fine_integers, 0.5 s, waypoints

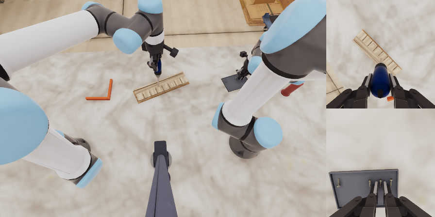R 444 -496 28, 0 0 -100, 22 -98 0, 10. L 403 -4 226, -1 -4 -100, -92 40 -1, 36. Camera -100 -3 841, 41 -2 -91, -6 -100 0
44422,-49617,2821,-31207,-3424,-67,999,40295,-409,22627,17033,-26075,471,3620

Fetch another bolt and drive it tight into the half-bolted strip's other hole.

44332,-49613,2621,-31195,-3424,-41,1000,40288,-405,22261,17008,-26044,547,2646
